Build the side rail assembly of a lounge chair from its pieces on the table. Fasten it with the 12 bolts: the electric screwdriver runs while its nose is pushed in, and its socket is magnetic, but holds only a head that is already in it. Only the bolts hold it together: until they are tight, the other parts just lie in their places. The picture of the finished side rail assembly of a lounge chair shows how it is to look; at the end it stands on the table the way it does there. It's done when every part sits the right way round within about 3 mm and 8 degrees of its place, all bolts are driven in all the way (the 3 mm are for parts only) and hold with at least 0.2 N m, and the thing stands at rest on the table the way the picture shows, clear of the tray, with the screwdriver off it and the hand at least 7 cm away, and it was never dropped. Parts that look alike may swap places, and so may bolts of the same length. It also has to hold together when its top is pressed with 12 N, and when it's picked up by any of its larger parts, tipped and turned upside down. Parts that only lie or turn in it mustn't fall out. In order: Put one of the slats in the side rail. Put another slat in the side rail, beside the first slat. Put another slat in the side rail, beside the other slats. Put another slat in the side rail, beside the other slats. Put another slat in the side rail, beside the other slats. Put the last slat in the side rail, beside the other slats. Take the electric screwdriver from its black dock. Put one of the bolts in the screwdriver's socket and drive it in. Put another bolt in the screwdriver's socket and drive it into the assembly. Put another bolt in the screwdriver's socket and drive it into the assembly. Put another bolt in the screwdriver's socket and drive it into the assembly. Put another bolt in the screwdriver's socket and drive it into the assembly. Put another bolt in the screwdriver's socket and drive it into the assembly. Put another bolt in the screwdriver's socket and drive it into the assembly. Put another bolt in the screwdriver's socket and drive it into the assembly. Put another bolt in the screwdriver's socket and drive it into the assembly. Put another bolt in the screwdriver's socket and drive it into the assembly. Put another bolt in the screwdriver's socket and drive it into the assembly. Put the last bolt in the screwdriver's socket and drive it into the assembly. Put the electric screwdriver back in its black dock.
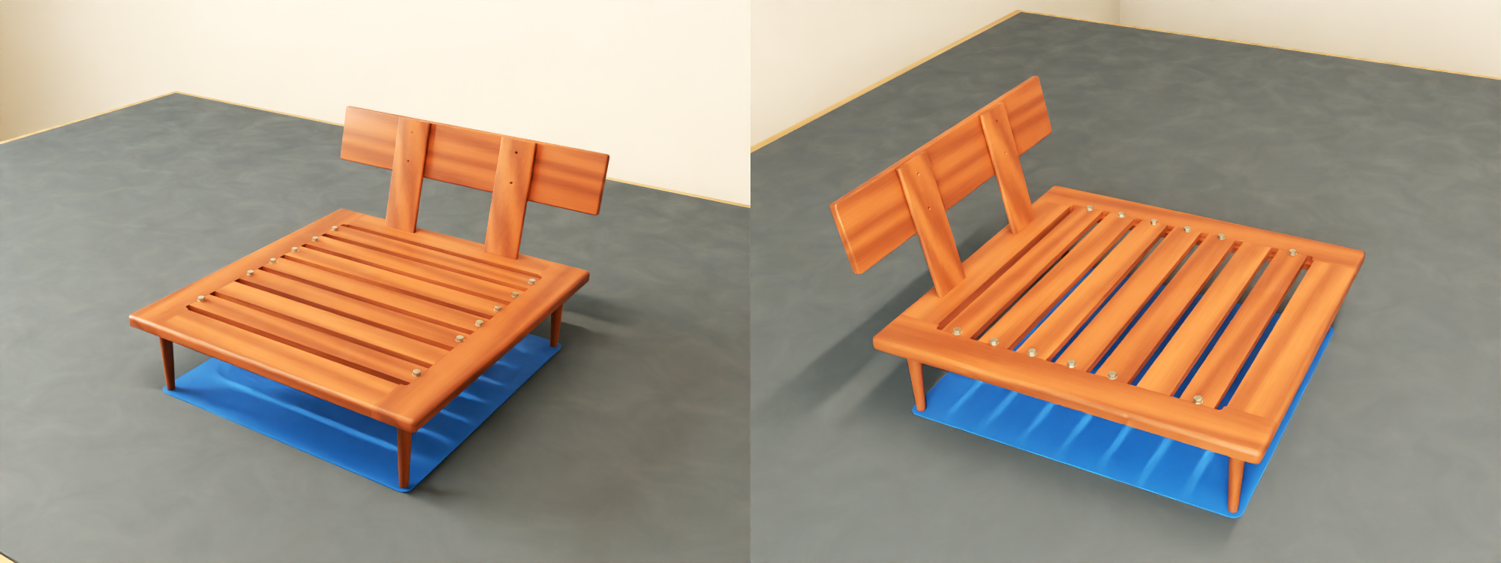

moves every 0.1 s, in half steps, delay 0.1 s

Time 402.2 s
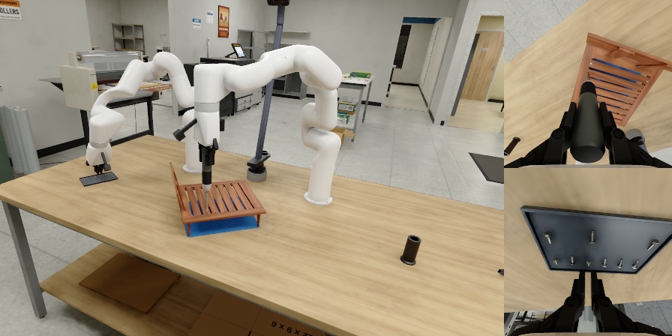C523 R322658584474593527428500430008e391536630 L465596479500600499442500582032e555531537

hold
hold
hold
hold
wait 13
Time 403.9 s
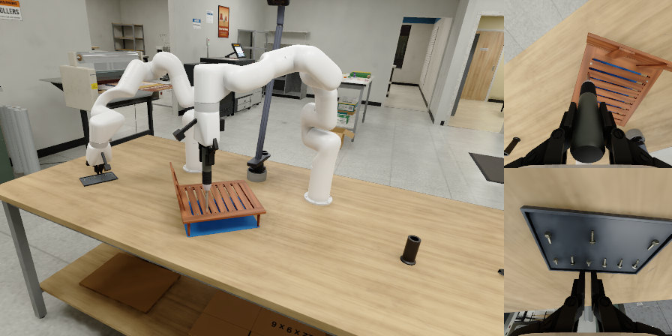C523 R322658584474593527428500430008e391536630 L465596479500600499442500582032e555531537

hold
hold
hold
hold
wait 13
